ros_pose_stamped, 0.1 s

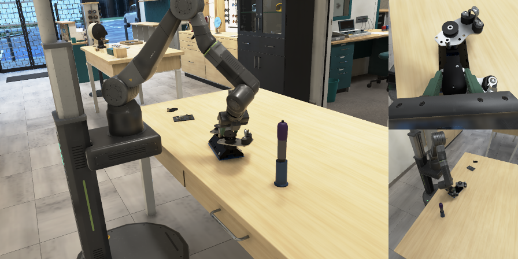R 421 -238 110, 15 61 -77, 97 -24 0, 46. Base. Camera -254 -1373 619, 39 85 -35, 90 -44 -7
pose: {position: {x: 0.4213, y: -0.2383, z: 0.1104}, orientation: {x: -0.742, y: -0.580, z: -0.264, w: 0.208}}
gripper: {position: 0.0462}
base: {forward: 0.0000, left: 0.0000, turn_left: 0.000}

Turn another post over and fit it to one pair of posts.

pose: {position: {x: 0.4209, y: -0.2387, z: 0.1027}, orientation: {x: -0.742, y: -0.580, z: -0.264, w: 0.208}}
gripper: {position: 0.0363}
